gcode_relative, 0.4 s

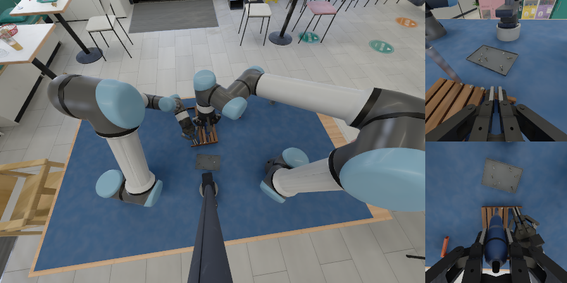R 285 -31 228, 0 0 -100, -5 100 0, 30. L 298 53 42, -79 -33 -52, -34 94 -8, 5. Camera -99 -8 842, 43 -6 -90, -13 -99 0

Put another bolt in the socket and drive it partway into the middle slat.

T1 G91 G1 X0.0 Y0.0 Z-3.8 A0.0 B0.0 C0.0 S0.1
T2 G91 G1 X0.0 Y0.0 Z0.0 A0.0 B0.0 C0.0 S7.5
